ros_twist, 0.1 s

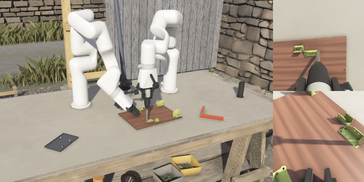R 361 -86 36, 36 62 -70, 86 -51 0, 16. L 464 -63 177, 1 0 -100, 0 -100 0, 34. Camera 1772 -748 765, -84 40 -36, 43 91 1

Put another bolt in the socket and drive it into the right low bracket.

right_twist: {linear: {x: 0.000, y: 0.000, z: 0.000}, angular: {x: 0.00, y: 0.00, z: 0.00}}
right_gripper: {position: 0.016}
left_twist: {linear: {x: 0.000, y: 0.000, z: 0.000}, angular: {x: 0.00, y: 0.00, z: 0.00}}
left_gripper: {position: 0.020}
